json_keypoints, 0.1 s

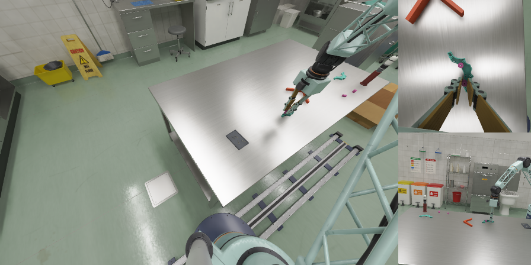R 862 175 48, 0 0 -100, -55 -83 0, 17. Base. Head 38 56. Camera 36 254 666, 44 35 -83, 62 -79 0
{"arm": {"points": [861.5, 174.6, 167.7, 872.0, 190.1, 47.7, 851.8, 159.7, 47.6]}, "base": [0.0, 0.0, 0.000], "head": [0.666, 0.974]}

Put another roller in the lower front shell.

{"arm": {"points": [861.4, 174.7, 163.7, 869.9, 186.8, 43.7, 853.9, 162.9, 43.6]}}
